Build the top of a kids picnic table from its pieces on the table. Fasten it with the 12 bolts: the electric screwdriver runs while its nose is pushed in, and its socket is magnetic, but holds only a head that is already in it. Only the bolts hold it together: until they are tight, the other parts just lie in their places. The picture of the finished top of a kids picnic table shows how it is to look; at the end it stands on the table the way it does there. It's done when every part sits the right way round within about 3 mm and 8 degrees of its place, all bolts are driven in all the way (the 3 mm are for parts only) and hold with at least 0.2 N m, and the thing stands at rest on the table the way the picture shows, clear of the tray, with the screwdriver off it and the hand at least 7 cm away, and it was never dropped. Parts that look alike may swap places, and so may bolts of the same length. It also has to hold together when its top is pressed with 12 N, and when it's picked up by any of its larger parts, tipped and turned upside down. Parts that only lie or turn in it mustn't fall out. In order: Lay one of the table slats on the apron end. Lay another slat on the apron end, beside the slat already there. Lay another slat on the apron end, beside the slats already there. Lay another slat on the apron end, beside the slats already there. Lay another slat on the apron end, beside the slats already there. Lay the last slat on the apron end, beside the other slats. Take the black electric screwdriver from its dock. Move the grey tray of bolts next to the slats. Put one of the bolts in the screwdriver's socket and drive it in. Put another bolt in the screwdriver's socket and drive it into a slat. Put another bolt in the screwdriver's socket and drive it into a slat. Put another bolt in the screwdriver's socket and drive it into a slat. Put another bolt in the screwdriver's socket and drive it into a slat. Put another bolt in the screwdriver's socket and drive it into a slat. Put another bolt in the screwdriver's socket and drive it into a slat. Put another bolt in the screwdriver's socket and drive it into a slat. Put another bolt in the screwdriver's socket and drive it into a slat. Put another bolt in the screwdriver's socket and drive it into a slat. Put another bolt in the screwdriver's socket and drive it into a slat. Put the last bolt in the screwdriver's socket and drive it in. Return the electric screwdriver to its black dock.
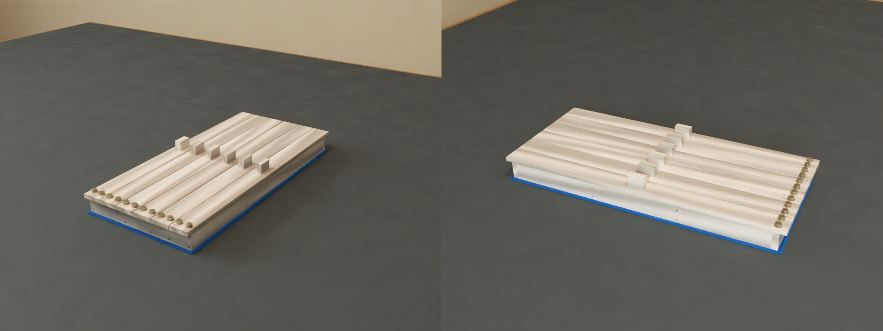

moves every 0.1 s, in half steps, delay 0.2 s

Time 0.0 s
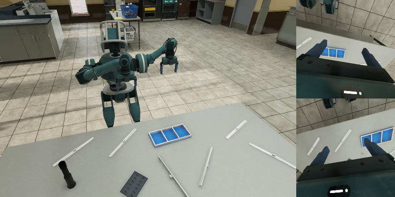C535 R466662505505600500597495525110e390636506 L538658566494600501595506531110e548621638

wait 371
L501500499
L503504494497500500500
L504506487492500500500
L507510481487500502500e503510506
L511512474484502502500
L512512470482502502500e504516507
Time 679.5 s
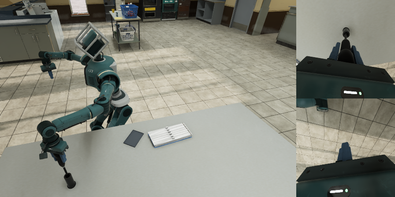C535 R273687598496600497425495434000e303660664 L385694386505600495402506518035e432649445

L499562501
L501560501
L501558501
L501550501
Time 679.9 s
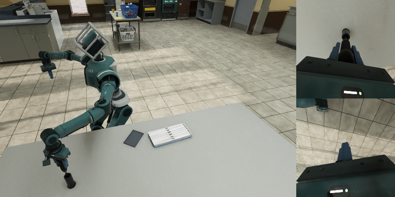C535 R273687598496600497425495434000e303660664 L385707386505600495402506518035e433653445

L500540500
L500526500
L500516500
hold
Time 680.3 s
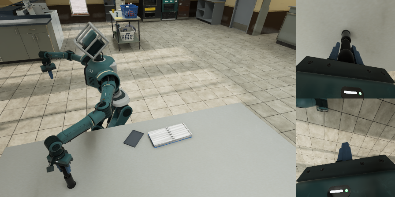C535 R273687598496600497425495434000e303660664 L385718387505600495402506518035e433657445

L503502500
L503504500501500499527
hold
hold
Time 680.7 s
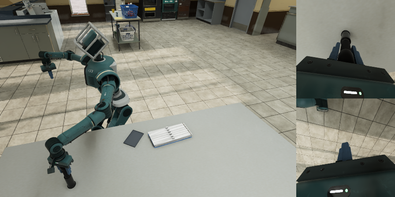C535 R273687598496600497425495434000e303660664 L385720387505600495402506518035e433657445

hold
hold
hold
hold
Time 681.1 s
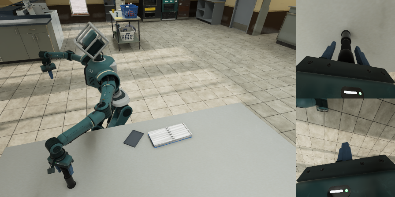C535 R273687598496600497425495434000e303660664 L385720387505600496402506519062e433657445

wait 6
L500496500
L500484500
L500462500
L500436500
L500418500
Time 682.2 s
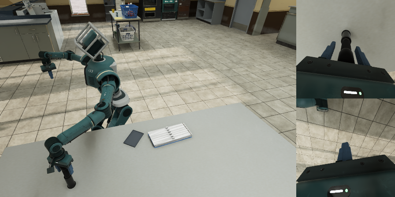C535 R273687598496600497425495434000e303660664 L385718387506600496402506519062e433657445

L500414500
L500414500
L500416500
L497434500
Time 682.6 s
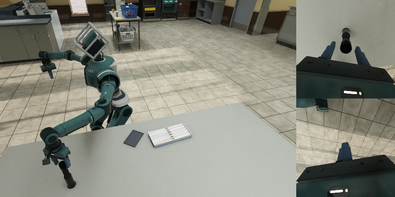C535 R273687598496600497425495434000e303660664 L385701387505600496402506518062e433653445

L500456500
L500476500
hold
hold
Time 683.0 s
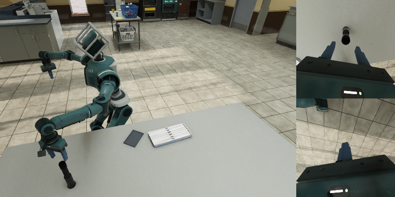C535 R273687598496600497425495434000e303660664 L385688387505600496402506518062e430648445

hold
hold
hold
hold
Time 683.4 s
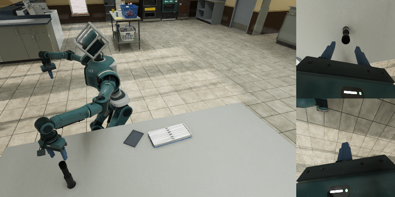C535 R273687598496600497425495434000e303660664 L385688387505600496402506518062e430647445

hold
hold
hold
hold
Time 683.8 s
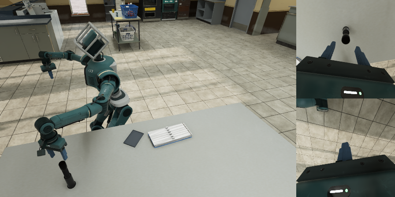C535 R273687598496600497425495434000e303660664 L385688387505600496402506518062e430647445

done
